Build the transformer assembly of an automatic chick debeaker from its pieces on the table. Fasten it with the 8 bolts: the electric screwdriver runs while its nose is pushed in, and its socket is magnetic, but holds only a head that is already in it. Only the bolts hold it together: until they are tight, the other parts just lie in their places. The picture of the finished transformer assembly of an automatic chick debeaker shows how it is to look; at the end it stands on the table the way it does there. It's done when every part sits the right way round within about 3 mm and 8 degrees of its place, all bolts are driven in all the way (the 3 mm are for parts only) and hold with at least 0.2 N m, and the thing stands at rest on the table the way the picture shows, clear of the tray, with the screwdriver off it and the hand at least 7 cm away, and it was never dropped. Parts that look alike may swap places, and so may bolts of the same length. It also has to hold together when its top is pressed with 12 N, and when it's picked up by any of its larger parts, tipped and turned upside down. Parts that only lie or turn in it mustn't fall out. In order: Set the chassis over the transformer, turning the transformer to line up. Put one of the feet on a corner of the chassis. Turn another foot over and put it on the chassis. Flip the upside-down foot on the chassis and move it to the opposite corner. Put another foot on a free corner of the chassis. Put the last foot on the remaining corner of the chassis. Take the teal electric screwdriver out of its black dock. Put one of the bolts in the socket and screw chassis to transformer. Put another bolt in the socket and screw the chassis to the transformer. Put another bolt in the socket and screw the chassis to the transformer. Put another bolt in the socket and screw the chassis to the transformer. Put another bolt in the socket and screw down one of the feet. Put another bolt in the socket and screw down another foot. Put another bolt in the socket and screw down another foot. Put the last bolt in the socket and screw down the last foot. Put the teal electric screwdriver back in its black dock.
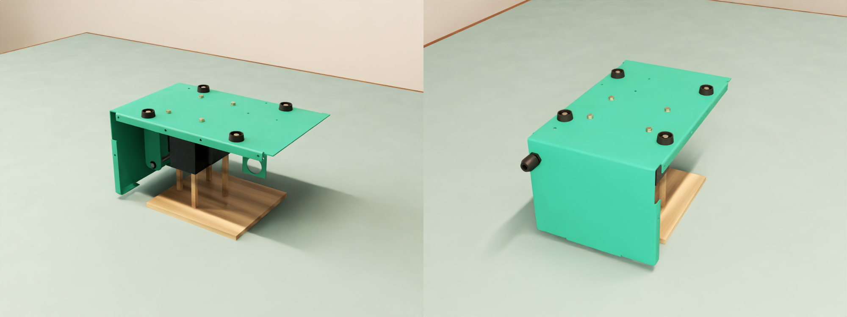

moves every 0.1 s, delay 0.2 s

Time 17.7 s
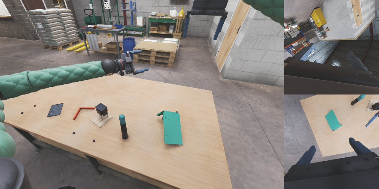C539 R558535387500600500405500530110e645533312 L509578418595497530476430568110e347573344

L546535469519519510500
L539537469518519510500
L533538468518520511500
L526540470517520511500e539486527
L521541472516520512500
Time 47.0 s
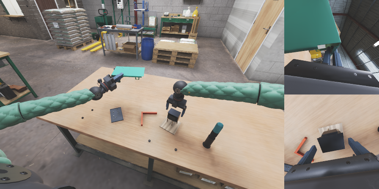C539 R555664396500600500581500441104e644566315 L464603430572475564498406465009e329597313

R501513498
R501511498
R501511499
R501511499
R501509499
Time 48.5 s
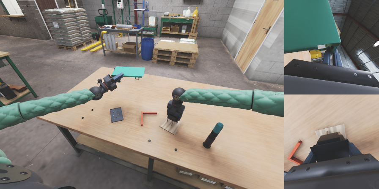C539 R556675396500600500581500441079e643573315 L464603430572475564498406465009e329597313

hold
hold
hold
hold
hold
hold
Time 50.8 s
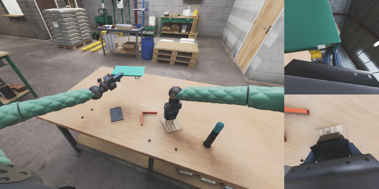C539 R549673396500600499592500539079e638569319 L464602429572475564498406465009e329596312

R496496495500471500500
R496497495500471500500
R497497494500471500500
R498497494500474501500
R498498495500478500500
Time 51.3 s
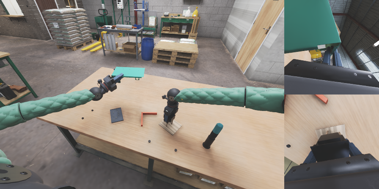C539 R547675394501600499562500578080e638570320 L464604429572475564498406465009e329597312

R498499496500485500500
R499499498500492501524
hold
R501499498
hold
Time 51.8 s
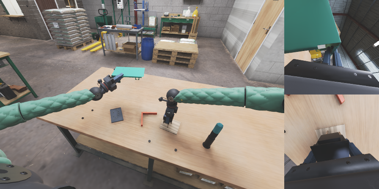C539 R546676393500600500541500591097e638570320 L464604430572475564498406465009e330597313

hold
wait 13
R501497499
R501492499
R501485499
R500478499e496490504
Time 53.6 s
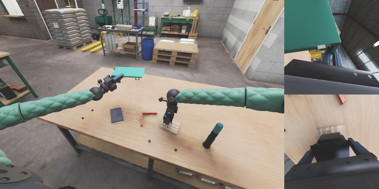C539 R547675393500600500540500592104e638569320 L464604430572475564498406465009e330597313

R500473499 L503498496
R500469499500498500500 L507501491502501500500
R502471499499493500506 L513506483502502500500
R503473500498485501500 L521513473502504499500
R505478502496476503500 L527518466501505499500
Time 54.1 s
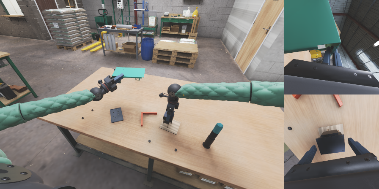C539 R547663393500600500538500593104e640561319 L466605428573475563498406465009e330598312

R508483504495466504500 L530520462501506500500
R509486506495460506500 L530520461502506500500
R509488505496459507500 L529521461502506499500
R509488505496458508500 L530524460502506499500e511522504
R508487505497458509500e494507504 L531523462502506500500
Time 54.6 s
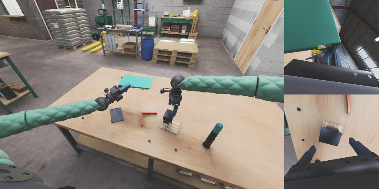C539 R550653396495599491482508598110e642560318 L480617410579474556494406465009e333608311

R508486506497459509500 L531523462501506500500e514525503
R508486506498462510500e493508505 L530522460501505499500
R506491503498468509500 L530525458501505499500e514531501
R505490503500478506500 L530519460502506499500
R503498500500487503500 L531523460502506500500
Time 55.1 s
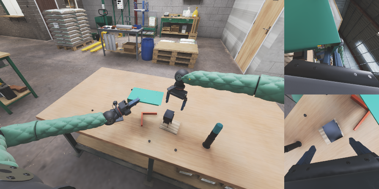C539 R554648399489597480420504560110e641563317 L496632389584474548490406467009e338619311

R502496500500494502500 L530521462502506500500
L529523461501506499500
L529522462501506499500e519523504
L528522463502505499500
L524520470502504499500e518519505
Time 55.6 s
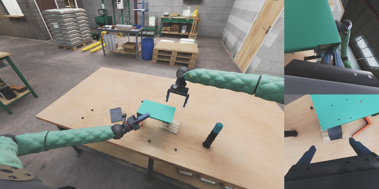C539 R555645400488597477410500545110e641564318 L511644369589474538486406468009e347632310

L518517477501503500500
L510510488501502500500
L505504494
L502500497
hold
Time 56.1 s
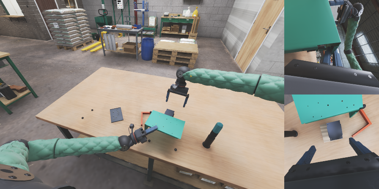C539 R555645400488597477411500545110e641564318 L521654358591475532485406468009e352638310

hold
hold
hold
hold
hold
hold
hold
hold
hold
hold
L501497499
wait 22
L501497499
L503497502
L506498507501500498500
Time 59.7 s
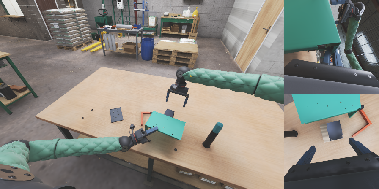C539 R555645400488597477411500545110e641564318 L521654358591475532485406468009e352639310

L510498515
L513498521
L516497526e520501524
L517498527501501499500
L517498527
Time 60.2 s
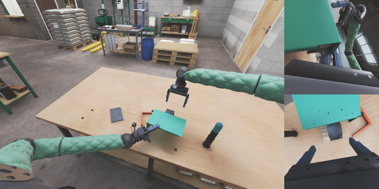C539 R555645400488597477411500545110e641564318 L525655365591474532484406469009e358640316

L516499525
L515500522
L514502519
L512504511
L508505505
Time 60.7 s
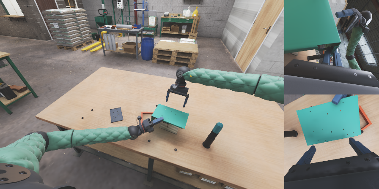C539 R554645400488597477411500545110e641563317 L533656379591474531483406469009e367642325

L506506502501500499500
L505506500e510501509
Re494501505 L503504500
L502502500
hold
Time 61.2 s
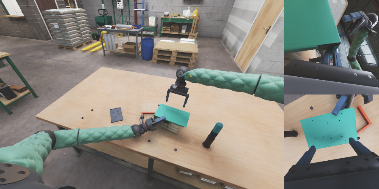C539 R554645400488597477411500545110e641563318 L537660382591474531483406470009e371643327

L501498499
L501498499
hold
hold
hold
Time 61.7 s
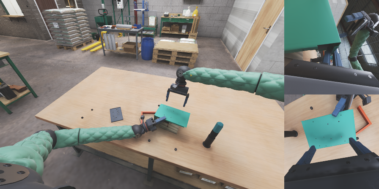C539 R554644400488597477411500545110e641561318 L537660382591474531483406470009e371643327

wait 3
L501496499
L501495499
hold
L501496499502499499500
L502498499
L502499499
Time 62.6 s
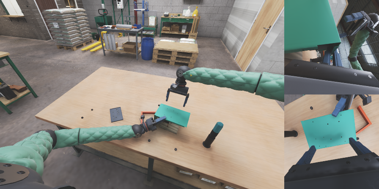C539 R554644400488597477411500545110e641561318 L537660383591474531484406469009e371643327

hold
hold
hold
L500497499
hold
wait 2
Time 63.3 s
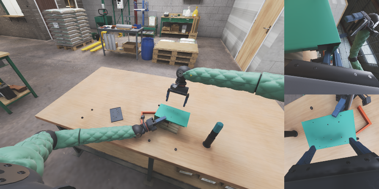C539 R554644400488597477411500545110e641561318 L537660383591474532484406469009e371643327

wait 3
L501496499
L502495498
L502495498502500498500
hold
L501499498e506496505
L501500498
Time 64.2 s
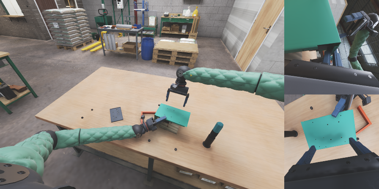C539 R554644400488597477411500545110e641561318 L538660383591473531483407468009e372644327

hold
hold
hold
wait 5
L501498498500500500514
L501498498500500500510
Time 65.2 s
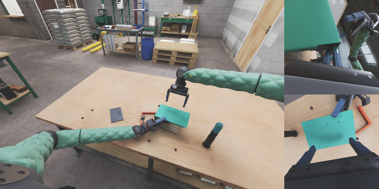C539 R554645400488597477411500545110e640562318 L538662382591473531483407469009e372644327

hold
hold
hold
hold
hold
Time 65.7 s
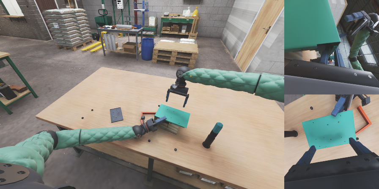C539 R554645400488597477411500545110e640562318 L538662383591473532483407469019e372644327

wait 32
R501497497500501500460 L500499499500500501513
R501493492500504499460 L500499499498500501500
R500488484500509497460 L498500498496500502500
R499482473501516495460 L495501496494500503500
R499482464501521494460 L492501496492500504500
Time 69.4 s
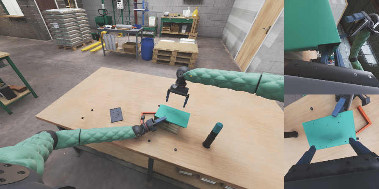C539 R555644398489597478413501549093e643560316 L538662382591474532484406471031e371644326

R499491457501525493460 L488500495491501505500
R498504456501527493474 L484499494490501506500
R498516456501528494500 L482499494489500507500
R498522459502526495500 L483497493491500507495
R499518467501520496500 L490493494496500508500
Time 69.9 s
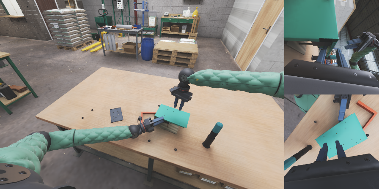C539 R553641379492598484441508581027e653555308 L531663381593488534492401486032e362641321

R500514474501515497500e504504496 L495491495499500509500
R499512477501514497500 L497490493500501509500e505529468
R499512477501513498500e503505497 L497488493501501509500e512544457
R500519475501516497500 L496484493504502514500
R501521475502520497500 L496472495508502521500
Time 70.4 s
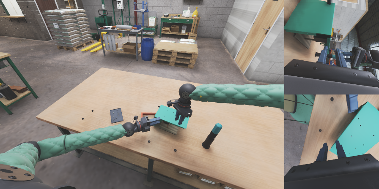C539 R553651364495599489472509596027e657558303 L526660378594505534508401493027e361653304

R501532472502523497500 L496470495509503526500e515508506
R500538474503525497500 L495467495510504529500
R499544475503527496500 L492469492510507531500
R500545478503526497500 L489479486509509531500e498466551
R500543480503524497500 L486492479509512531500
